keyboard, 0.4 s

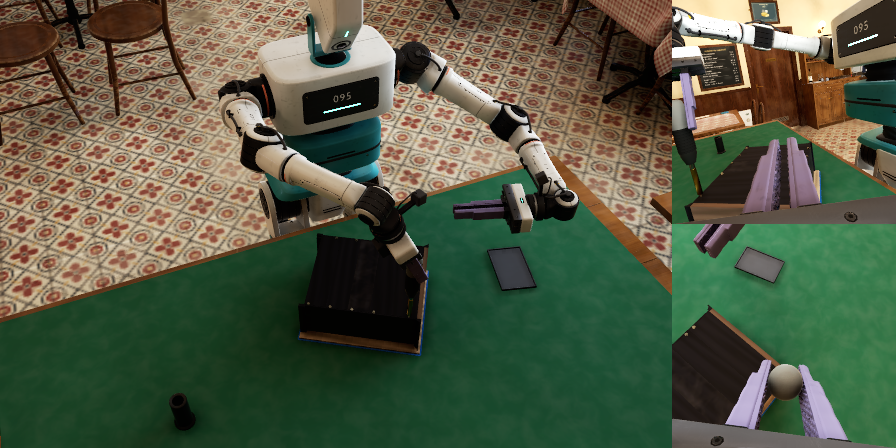R 160 1115 958, 39 91 15, 37 0 -93, 33. L 282 1141 1168, -100 4 -3, -3 1 100, 9. Base. Camera 2160, -1 71 70, 100 2 0

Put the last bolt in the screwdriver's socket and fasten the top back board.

R> f7 x33
